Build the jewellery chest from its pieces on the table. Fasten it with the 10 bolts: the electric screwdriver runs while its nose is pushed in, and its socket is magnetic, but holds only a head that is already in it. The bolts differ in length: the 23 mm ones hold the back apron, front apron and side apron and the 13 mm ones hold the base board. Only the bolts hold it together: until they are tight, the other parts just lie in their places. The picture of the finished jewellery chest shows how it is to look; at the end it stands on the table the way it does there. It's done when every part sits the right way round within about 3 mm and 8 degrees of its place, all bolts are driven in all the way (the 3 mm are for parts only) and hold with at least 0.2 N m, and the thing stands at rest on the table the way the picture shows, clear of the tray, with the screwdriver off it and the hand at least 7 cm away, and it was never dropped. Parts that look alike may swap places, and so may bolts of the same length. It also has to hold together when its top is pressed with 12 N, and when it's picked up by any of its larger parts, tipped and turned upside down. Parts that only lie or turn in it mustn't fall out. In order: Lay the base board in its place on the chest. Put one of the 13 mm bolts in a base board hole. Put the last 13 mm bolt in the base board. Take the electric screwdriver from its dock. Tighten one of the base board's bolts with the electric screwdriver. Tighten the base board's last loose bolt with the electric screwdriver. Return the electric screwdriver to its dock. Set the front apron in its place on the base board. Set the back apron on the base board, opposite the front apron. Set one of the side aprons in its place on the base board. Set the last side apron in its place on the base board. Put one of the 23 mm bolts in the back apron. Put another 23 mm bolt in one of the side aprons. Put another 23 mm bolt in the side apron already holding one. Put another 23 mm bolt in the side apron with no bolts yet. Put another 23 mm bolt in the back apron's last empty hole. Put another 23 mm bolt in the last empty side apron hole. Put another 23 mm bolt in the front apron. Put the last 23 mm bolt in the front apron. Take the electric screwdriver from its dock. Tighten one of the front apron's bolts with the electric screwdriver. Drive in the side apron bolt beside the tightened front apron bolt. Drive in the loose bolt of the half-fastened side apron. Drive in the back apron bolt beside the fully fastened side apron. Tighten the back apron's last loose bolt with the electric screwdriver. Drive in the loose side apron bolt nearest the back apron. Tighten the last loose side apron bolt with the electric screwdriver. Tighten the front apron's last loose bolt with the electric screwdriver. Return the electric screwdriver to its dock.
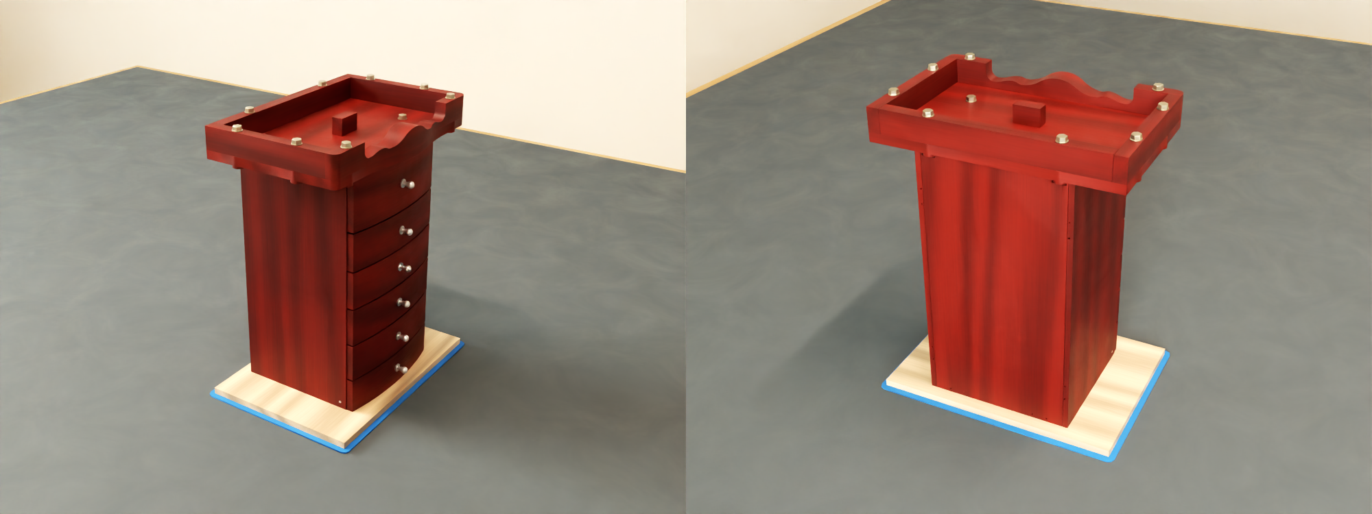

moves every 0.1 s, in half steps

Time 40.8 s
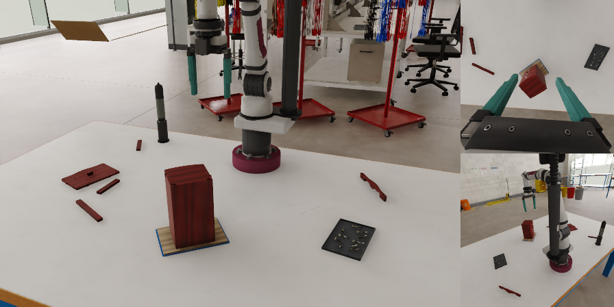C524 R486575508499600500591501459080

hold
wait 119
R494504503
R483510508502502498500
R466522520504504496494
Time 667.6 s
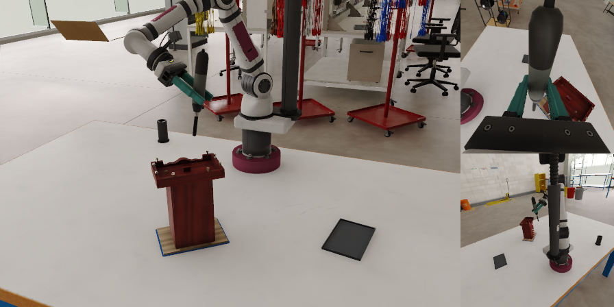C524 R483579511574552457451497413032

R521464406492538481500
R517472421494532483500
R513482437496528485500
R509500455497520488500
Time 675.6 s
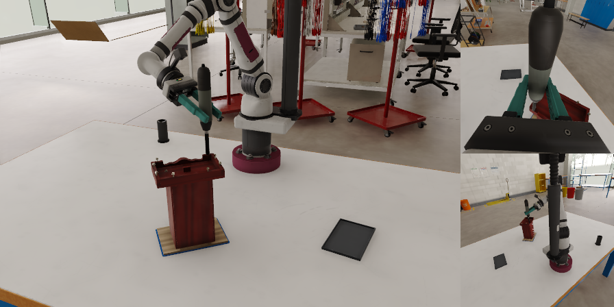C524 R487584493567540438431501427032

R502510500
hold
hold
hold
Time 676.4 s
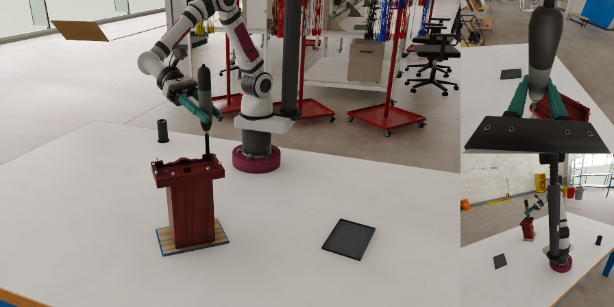C524 R487584493567540438431501427032

hold
hold
hold
hold
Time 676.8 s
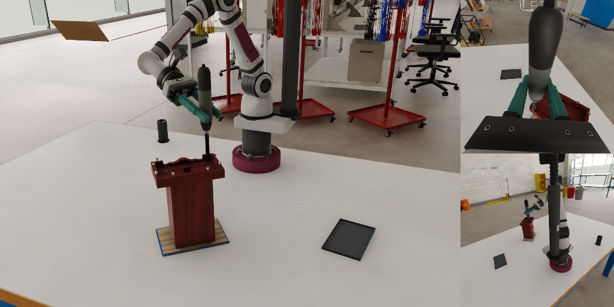C524 R487584493567540438431501427032

hold
hold
hold
hold
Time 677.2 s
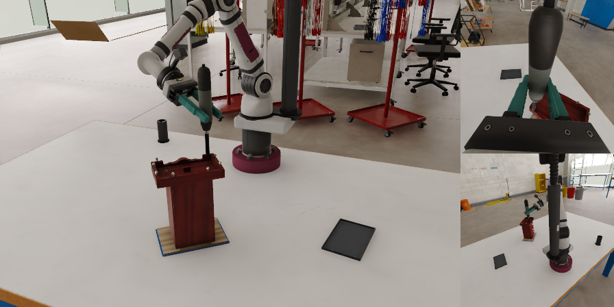C524 R487584493567540438431501427032

hold
hold
hold
R500508500
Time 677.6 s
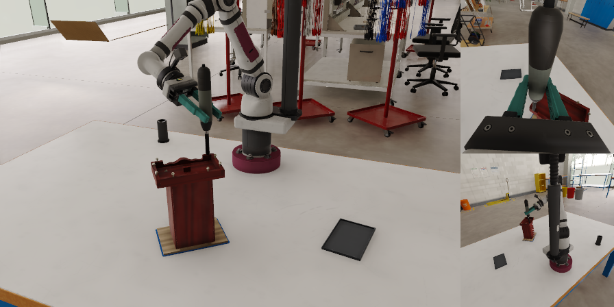C524 R487584493567540438431501427032

R502504500
R502498500
R502490500
R504482496
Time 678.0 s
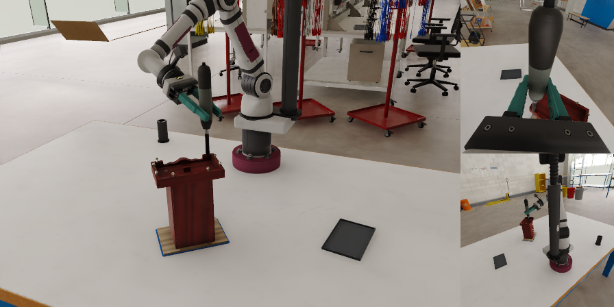C524 R487583493567541438432501427032

R507474491
R516474482
R523484472
R523494474
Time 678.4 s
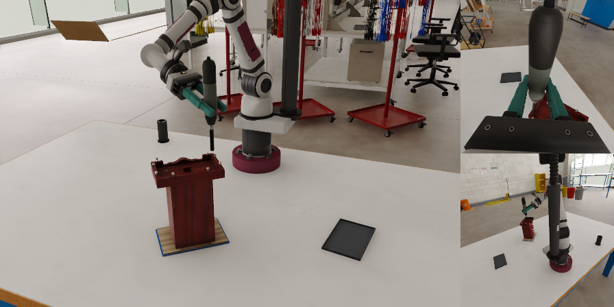C524 R491579488567541438432501427032

R514502483
R505504494
R500504498
hold
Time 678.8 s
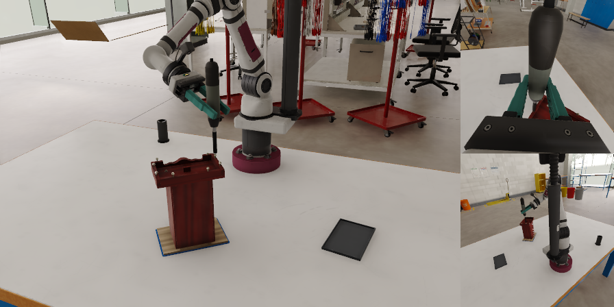C524 R492580487567541438432501427032

hold
hold
hold
hold
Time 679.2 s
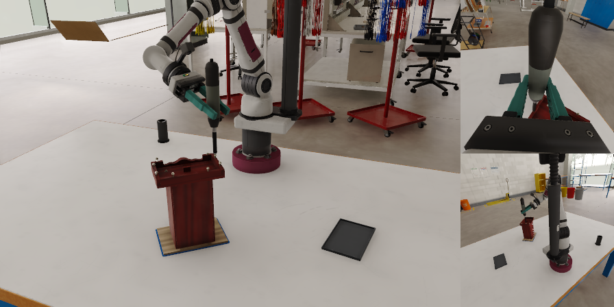C524 R492580487567541438432501427032

hold
R500498500
hold
hold
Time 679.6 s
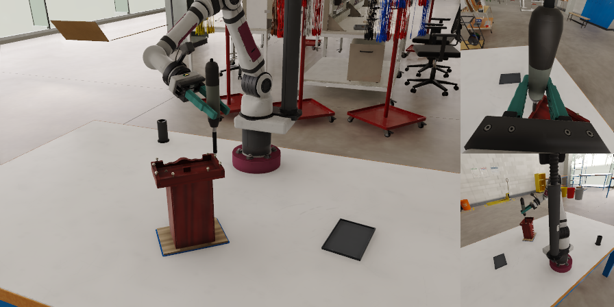C524 R492580487567541438432501427032

hold
hold
hold
hold
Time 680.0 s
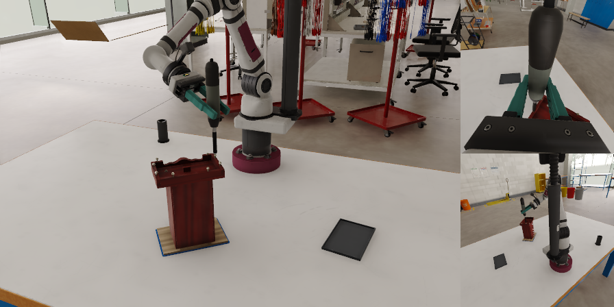C524 R492580487567541438432501427032

hold
hold
hold
R500500500
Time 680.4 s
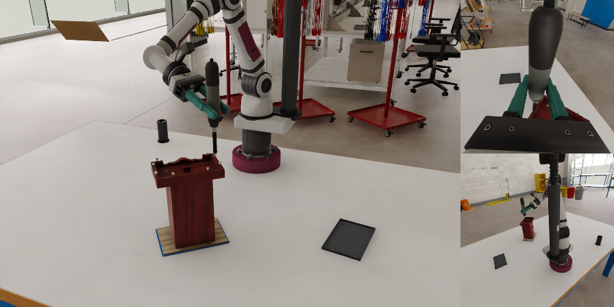C524 R492580487567541438432501427032

R500504500
R500510500
R500512500
R500510502
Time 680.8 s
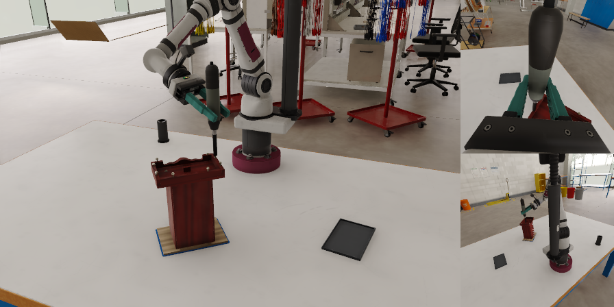C524 R492582487567541438432501427032

R500510500
R500512500500500500500
hold
hold
